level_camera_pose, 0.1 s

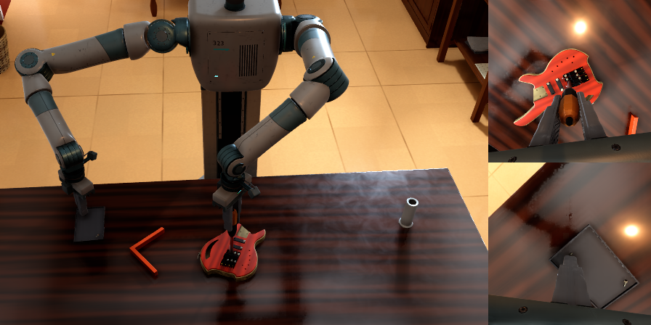R -508 1526 1350, 0 100 0, 74 0 -67, 0. L -2 1373 1176, 0 100 0, -58 0 -81, 27. Base. Camera 1547, 2 69 72, 100 -3 0
R373881587500600500574500433000 L499843544500600500442500419027 B500500500

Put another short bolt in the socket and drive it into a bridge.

L499844544500600500442500419000
